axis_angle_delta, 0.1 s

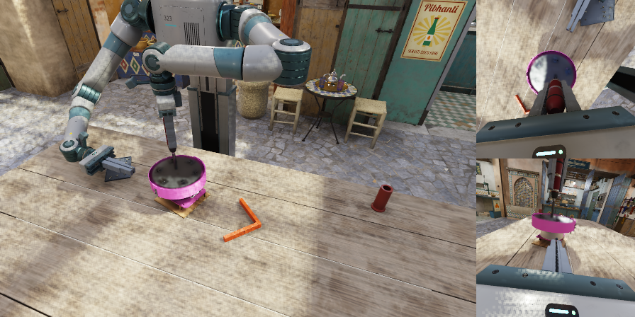R 540 -36 84, -1 99 -10, 100 1 -1, 3. L 514 145 238, -1 0 -100, -82 -57 1, 30. Base. Camera 1125 578 698, -76 -26 -59, -33 94 2

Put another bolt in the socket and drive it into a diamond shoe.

right position: 0.0 0.0 0.0; gripper: 0.5
left position: 0.0 0.0 -0.3; rotation: -0.83 0.52 -0.18 0.1; gripper: 2.0
base: 0.0 0.0 0.0
